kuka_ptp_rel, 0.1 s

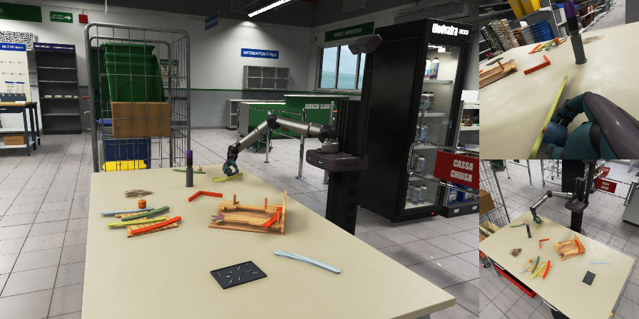R joints 52 82 9 47 48 83 -63, 546 -264 27, -19 79 -58, 97 24 0, 29, tips 15 26 124, 23 70 125, 6 71 125, -10 41 58, -21 41 52. Torso joints 645. Base. Camera 1309 1610 573, -38 -90 -22, -92 38 3

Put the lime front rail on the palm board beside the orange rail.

PTP_REL {A1 -0.03, A2 -0.37, A3 0.04, A4 0.28, A5 0.01, A6 -0.02, A7 0.12}
GRIP(14.6)
SET_thumb({thumb_x 0.5, thumb_y 0.9, thumb_z 0.1})
SET_ring({ring_x 0.2, ring_y 0.7, ring_z -0.9})
SET_little({little_x -0.5, little_y 1.1, little_z -0.9})
